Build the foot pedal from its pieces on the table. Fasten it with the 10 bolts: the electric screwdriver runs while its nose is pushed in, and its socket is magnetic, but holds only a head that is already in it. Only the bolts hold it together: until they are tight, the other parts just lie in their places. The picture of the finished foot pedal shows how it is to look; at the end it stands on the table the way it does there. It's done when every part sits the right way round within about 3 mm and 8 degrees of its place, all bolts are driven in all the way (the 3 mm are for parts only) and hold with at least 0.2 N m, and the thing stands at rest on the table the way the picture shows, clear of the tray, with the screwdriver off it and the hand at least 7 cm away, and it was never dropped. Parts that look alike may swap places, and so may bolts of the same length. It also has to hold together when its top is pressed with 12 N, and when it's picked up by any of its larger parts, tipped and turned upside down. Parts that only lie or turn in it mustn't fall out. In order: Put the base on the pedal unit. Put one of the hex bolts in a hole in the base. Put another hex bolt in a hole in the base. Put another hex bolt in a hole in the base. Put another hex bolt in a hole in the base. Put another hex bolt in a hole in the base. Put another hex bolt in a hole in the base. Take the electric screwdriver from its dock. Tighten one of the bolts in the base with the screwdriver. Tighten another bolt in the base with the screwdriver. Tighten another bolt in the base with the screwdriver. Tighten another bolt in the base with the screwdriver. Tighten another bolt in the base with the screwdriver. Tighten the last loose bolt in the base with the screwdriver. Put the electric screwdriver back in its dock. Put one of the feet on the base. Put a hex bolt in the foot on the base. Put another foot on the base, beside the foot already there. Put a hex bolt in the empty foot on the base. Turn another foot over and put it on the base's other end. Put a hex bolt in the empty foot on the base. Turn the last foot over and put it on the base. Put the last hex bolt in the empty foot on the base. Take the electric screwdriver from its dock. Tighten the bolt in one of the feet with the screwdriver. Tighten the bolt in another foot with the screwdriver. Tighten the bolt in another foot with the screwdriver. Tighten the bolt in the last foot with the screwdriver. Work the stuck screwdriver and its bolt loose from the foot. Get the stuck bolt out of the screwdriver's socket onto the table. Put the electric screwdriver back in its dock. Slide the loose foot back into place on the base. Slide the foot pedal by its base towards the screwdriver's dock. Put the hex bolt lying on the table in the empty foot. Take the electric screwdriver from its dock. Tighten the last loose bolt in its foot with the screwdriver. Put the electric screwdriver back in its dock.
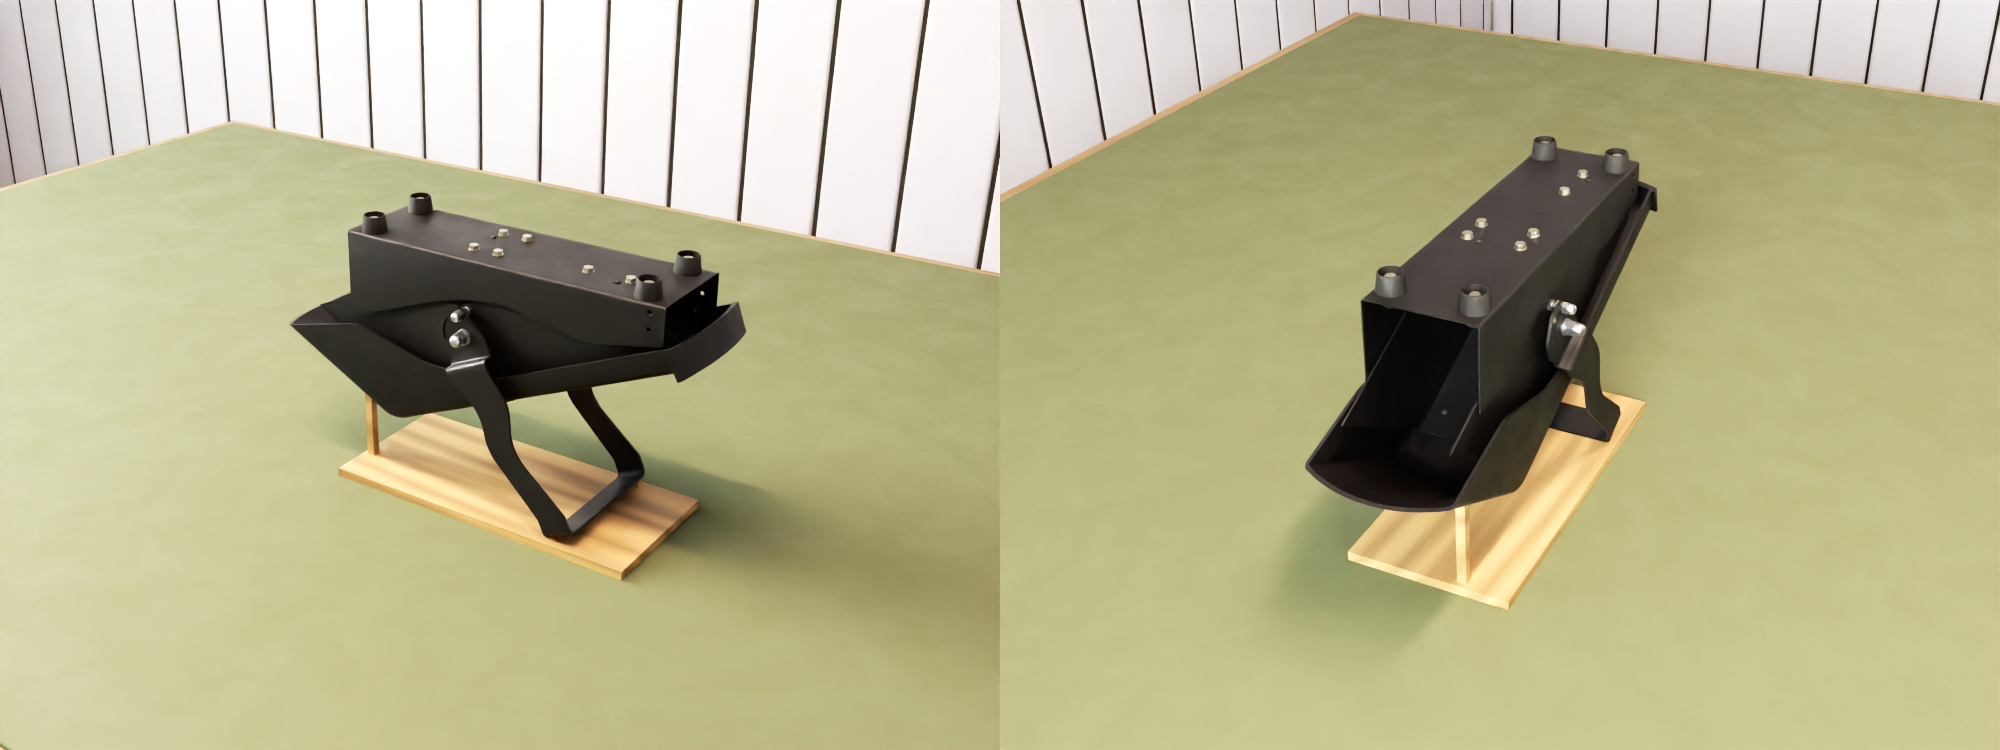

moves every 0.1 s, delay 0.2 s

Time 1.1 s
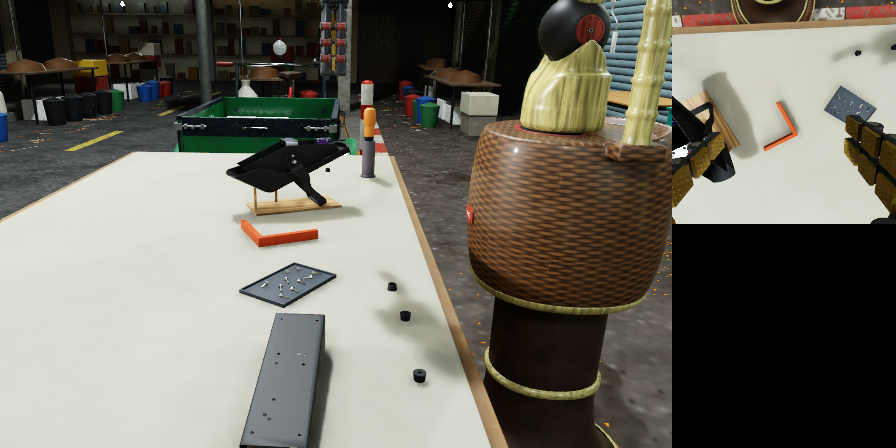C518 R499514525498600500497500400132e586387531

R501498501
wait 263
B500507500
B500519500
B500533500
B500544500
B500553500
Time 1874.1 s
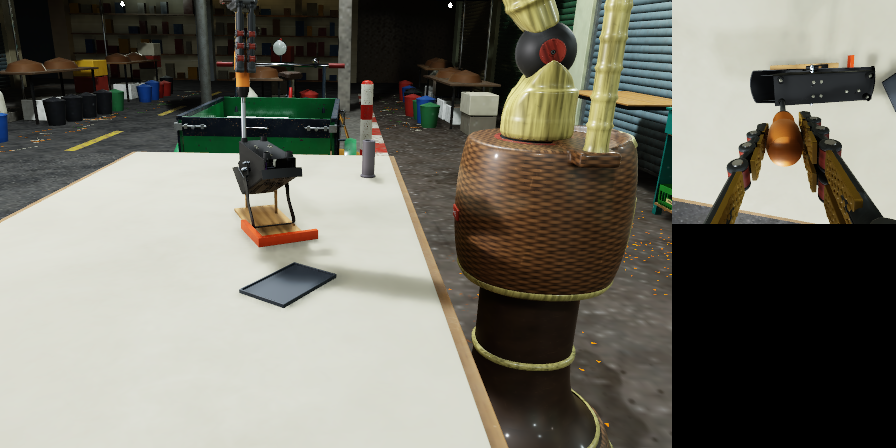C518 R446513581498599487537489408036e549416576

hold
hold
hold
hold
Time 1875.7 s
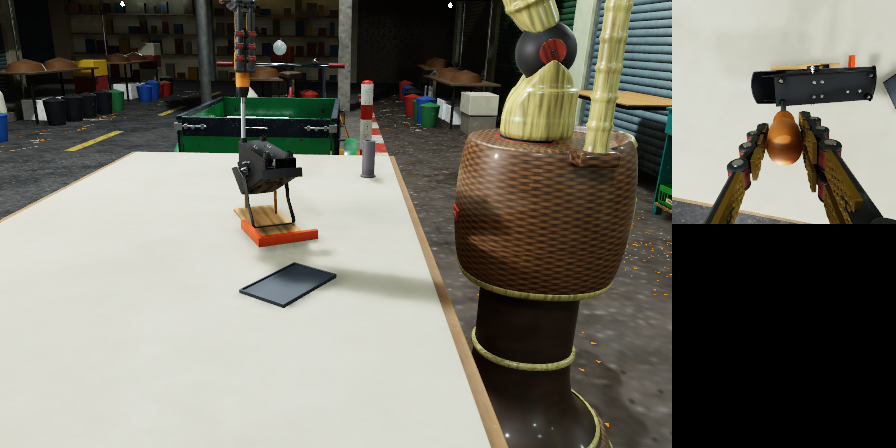C518 R446513581498599488537490408036e549416576

R504508502
R504510501
R505511500
R503510501
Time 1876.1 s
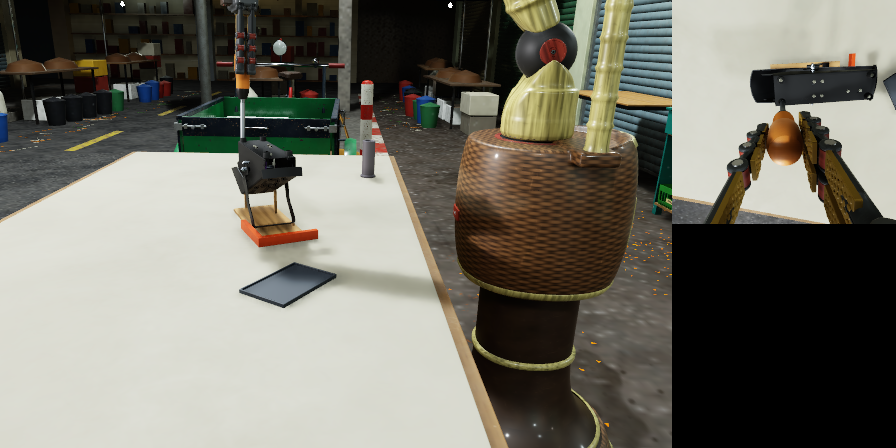C518 R446514582496599488538490408036e550416576

hold
R503510501
hold
hold
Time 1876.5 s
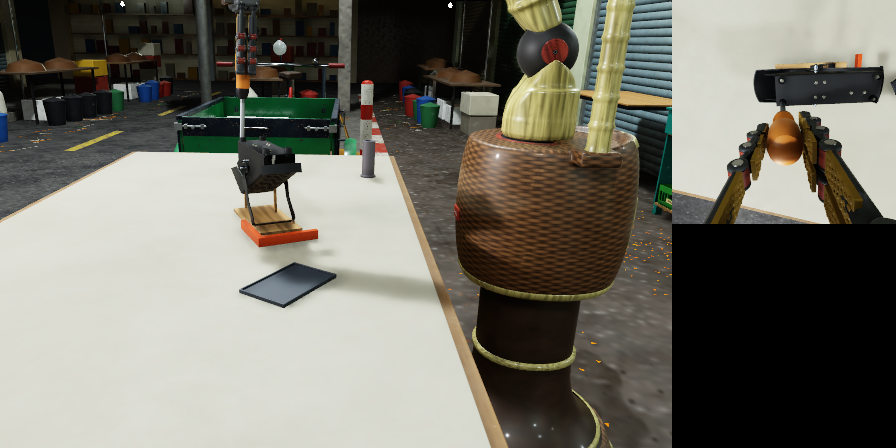C518 R446514582495599491539494408036e550416575

hold
hold
hold
hold
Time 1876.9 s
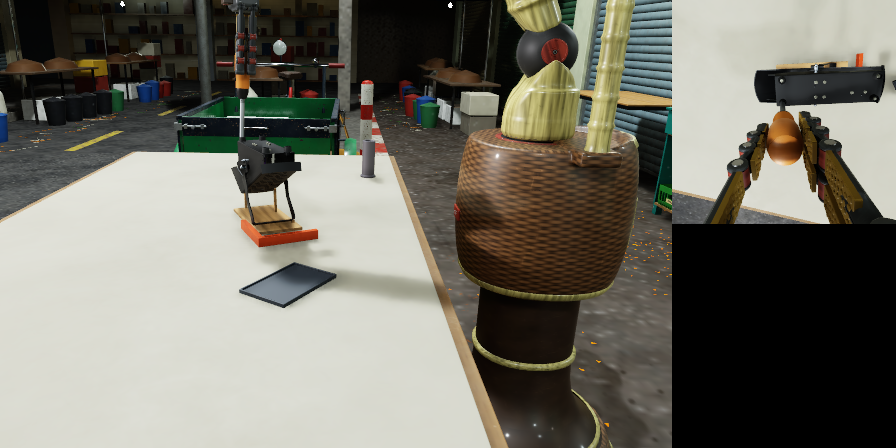C518 R446514581495599491538494408036e550415575

hold
hold
hold
hold
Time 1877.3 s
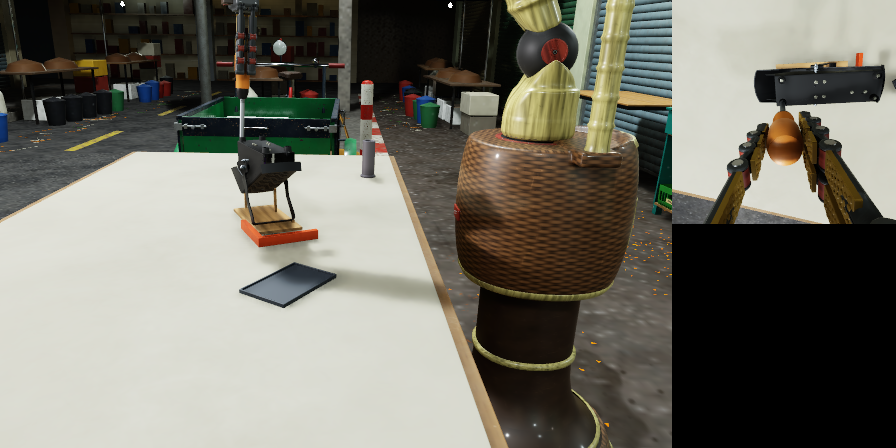C518 R446514581495599491538494408036e550415575

hold
hold
hold
hold
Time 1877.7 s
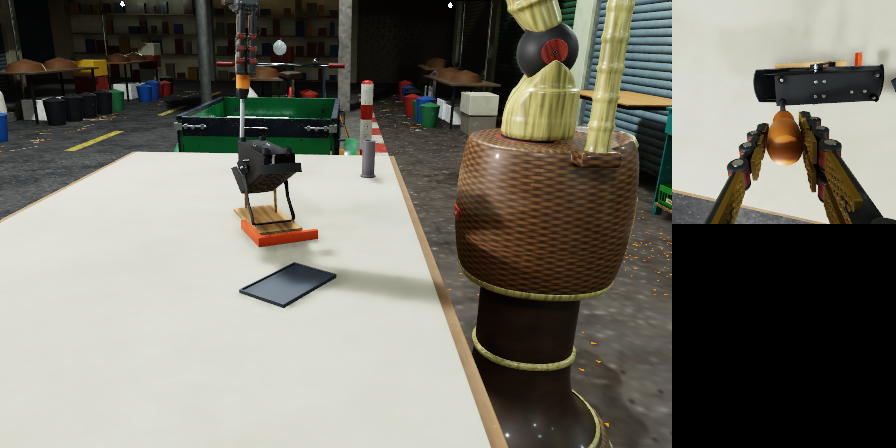C518 R446514582494599491537494408036e550415575

hold
hold
hold
hold
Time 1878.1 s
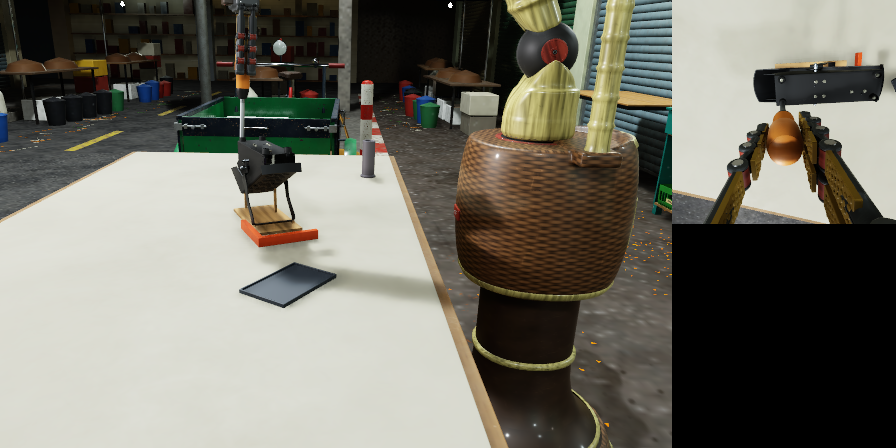C518 R446514582494599491538493408036e550415575

hold
R504510501
hold
hold
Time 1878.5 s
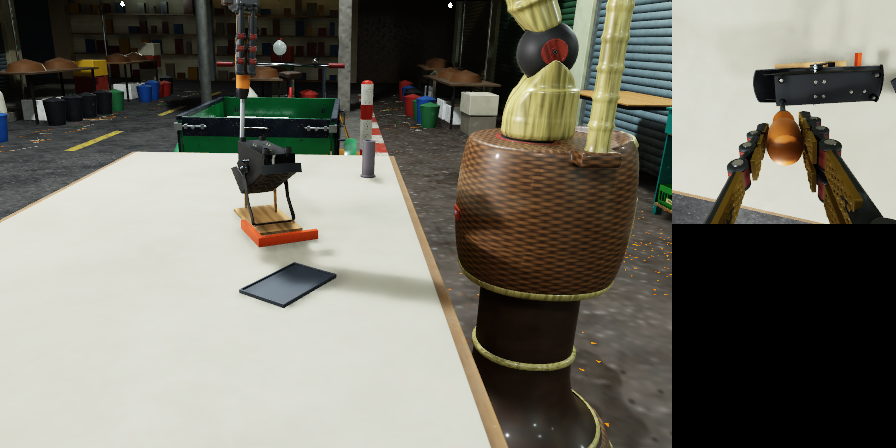C518 R446514581495599491538493408036e550416575

hold
R504509500
hold
hold
